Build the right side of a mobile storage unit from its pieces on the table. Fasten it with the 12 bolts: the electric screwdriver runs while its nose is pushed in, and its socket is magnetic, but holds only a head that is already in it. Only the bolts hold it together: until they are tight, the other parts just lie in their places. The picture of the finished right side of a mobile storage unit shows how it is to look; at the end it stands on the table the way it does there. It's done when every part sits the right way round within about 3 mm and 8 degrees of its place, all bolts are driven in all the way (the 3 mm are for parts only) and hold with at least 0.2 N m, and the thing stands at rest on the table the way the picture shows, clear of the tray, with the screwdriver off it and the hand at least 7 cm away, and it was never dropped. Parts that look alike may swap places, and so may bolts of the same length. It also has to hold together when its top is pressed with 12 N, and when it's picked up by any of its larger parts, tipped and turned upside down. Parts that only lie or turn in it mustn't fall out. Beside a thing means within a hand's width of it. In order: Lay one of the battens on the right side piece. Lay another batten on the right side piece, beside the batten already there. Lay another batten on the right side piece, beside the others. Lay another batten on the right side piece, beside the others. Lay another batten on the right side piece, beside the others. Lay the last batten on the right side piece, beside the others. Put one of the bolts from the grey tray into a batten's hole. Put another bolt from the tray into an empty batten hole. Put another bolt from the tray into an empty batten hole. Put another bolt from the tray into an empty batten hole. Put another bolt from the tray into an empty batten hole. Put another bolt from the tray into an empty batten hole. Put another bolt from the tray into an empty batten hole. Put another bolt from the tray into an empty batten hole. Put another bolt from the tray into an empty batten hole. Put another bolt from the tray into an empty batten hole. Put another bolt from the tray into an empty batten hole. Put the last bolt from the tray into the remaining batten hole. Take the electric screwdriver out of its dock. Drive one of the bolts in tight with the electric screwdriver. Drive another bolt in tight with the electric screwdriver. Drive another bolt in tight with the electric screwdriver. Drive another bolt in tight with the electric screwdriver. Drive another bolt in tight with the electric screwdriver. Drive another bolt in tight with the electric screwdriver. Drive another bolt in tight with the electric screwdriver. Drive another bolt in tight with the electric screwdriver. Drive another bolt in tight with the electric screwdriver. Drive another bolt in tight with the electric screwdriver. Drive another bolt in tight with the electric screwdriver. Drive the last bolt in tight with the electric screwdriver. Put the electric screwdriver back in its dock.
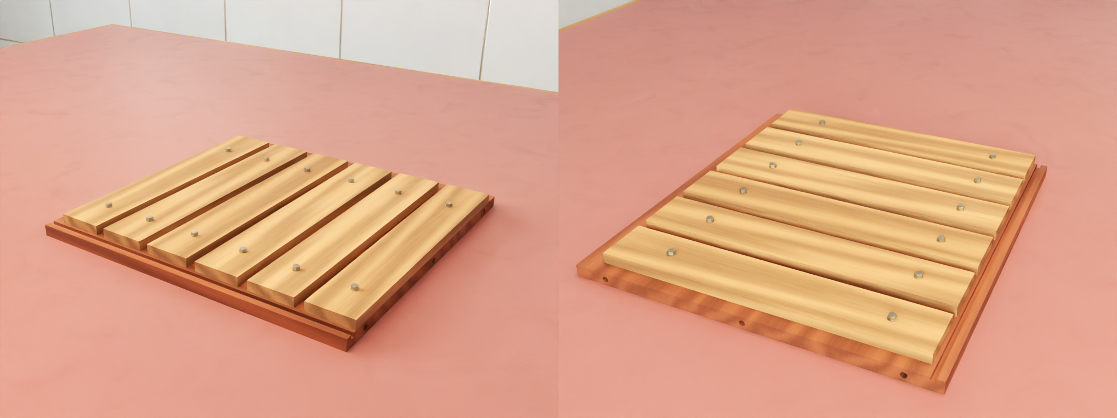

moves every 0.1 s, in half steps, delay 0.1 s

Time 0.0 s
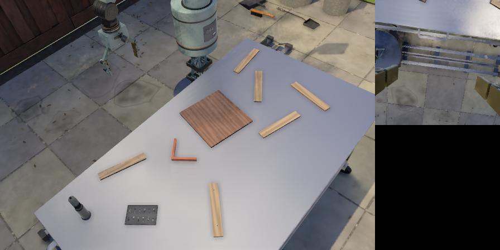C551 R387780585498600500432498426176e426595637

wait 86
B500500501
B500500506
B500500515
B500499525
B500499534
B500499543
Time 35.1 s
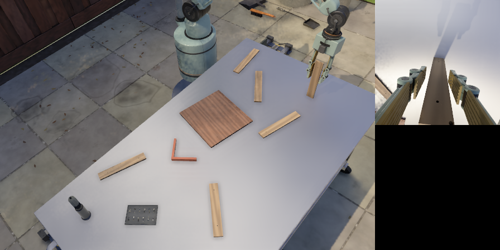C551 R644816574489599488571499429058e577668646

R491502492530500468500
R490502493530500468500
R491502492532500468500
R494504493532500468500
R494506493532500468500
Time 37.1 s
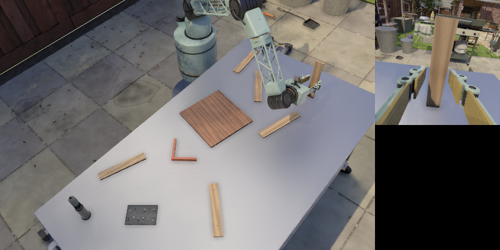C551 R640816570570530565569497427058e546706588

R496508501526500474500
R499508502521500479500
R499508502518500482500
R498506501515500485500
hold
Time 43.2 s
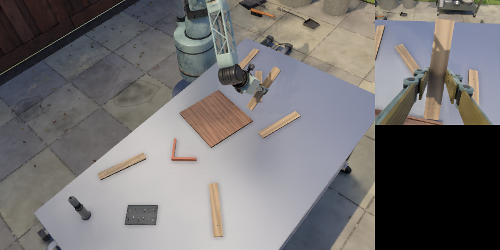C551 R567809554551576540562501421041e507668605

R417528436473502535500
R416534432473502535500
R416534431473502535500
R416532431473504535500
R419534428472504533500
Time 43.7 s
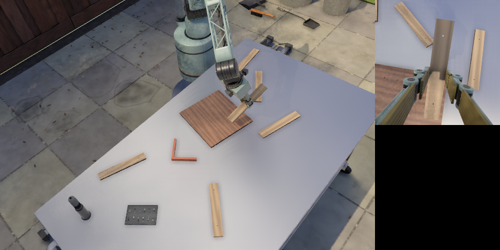C551 R545817538528593522560501420041e505664608

R424540432474502532500
R427548442477502529500
R441556454478502525500
R458562468483502520500
R476560482487500514500
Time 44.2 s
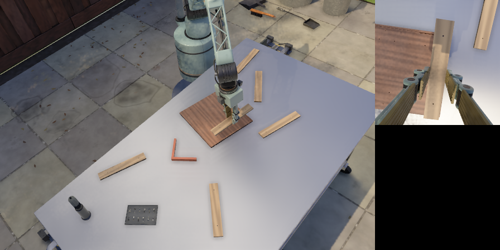C551 R525828523507600504558500418041e505667605

R491554490492500509500
R499538498
R502520501
hold
hold
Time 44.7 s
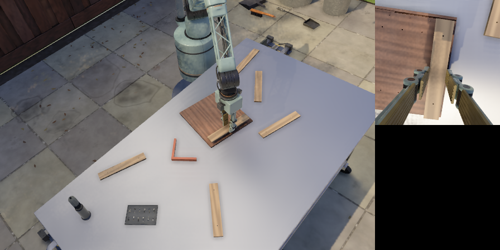C551 R522840520500600498557499418041e507671602

hold
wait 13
R501508502
R504520505
R504526505
R503520503
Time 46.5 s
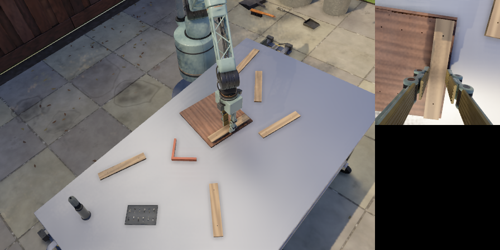C551 R522842521500600498557499418041e507672601

R501512502
R501508502500500500514
R500506500500500500509
hold
hold
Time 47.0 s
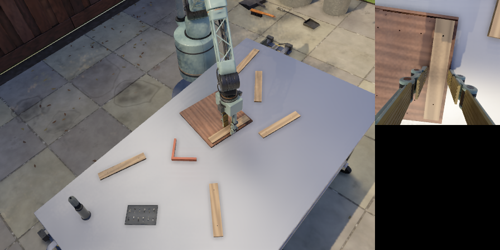C551 R523845521500600499557499418056e507673600

hold
hold
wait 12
R500492500
R500478500500500500464
R510474507
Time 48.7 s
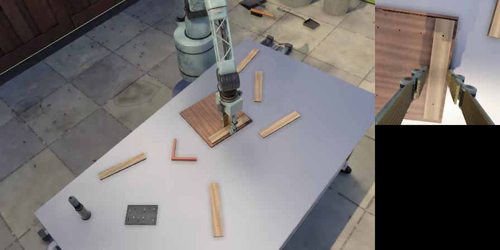C551 R523844521500600498557498418050e507673600

R528480517
R541492528
R544496531
R539504528
R531512522
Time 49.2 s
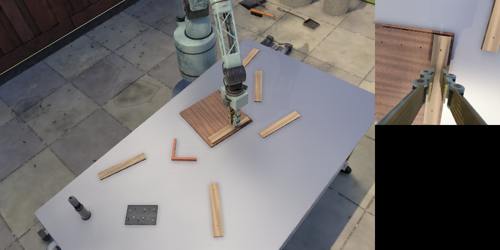C551 R531840526500600498557498418014e511669605

R518512512
R508506506
hold
hold
hold
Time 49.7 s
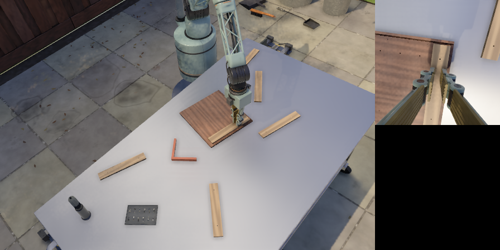C551 R534842529500600498557498418014e514669605

hold
hold
R500502500
R499504498
R499506498
R500506500
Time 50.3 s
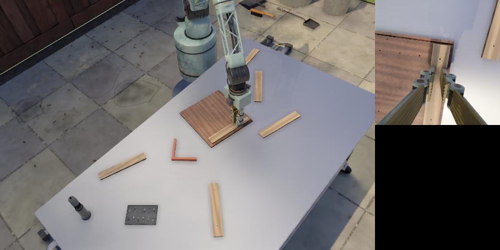C551 R534843529500600498557498418014e514669605

R500508500
R500508500
R498508499
R500500500
hold
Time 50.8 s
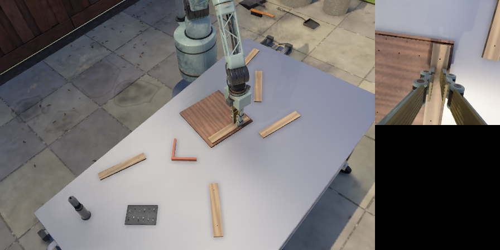C551 R534843529501600498557498418014e514670604

hold
hold
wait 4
R499500498
R499502498
R500504500
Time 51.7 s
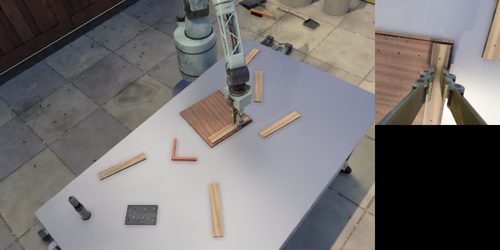C551 R534843528500600498557498418014e514670604

hold
R499506502
hold
hold
R497506505
hold
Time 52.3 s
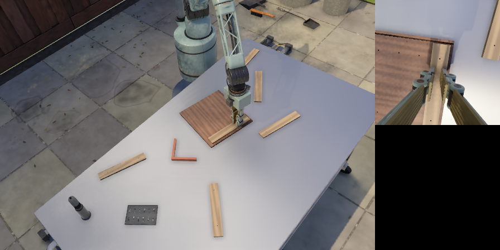C551 R534843529501600498557498418014e514669604

R492496502
R488480493501500502536
R474472482
R465476473
R462484469
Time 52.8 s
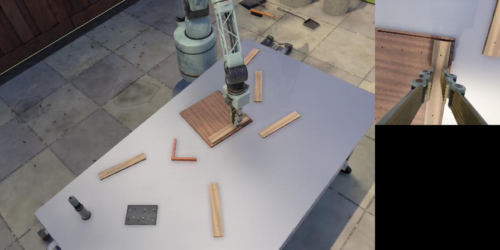C551 R531841528500600498557499418025e512668605

R468490474
R477494479
R480494483
hold
R495500495
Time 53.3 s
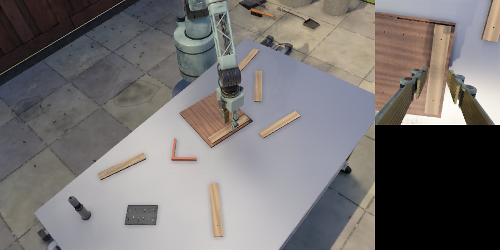C551 R524838521500600499557499418050e507669603

hold
R500500500
hold
hold
hold
